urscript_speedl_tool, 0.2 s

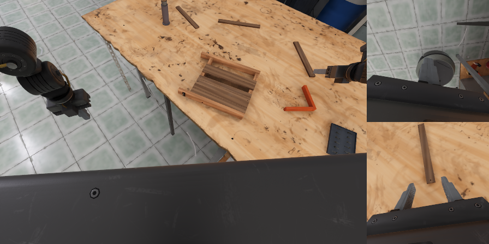R 641 545 523, -2 71 70, 100 0 3, 60. L -371 530 283, 0 100 -1, 94 0 33, 0. Base. Camera 613, 0 90 44, 100 0 0

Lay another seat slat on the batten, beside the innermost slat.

speedl(in_tool([-0.052, 0.009, 0.033, 0.00, 0.02, 0.03]), a=5) # right
rq_move(116) # right
speedl(in_tool([0.000, 0.000, 0.000, 0.00, 0.00, 0.00]), a=5) # left
rq_move(255) # left
set_base([0.000, 0.000, 0.00])
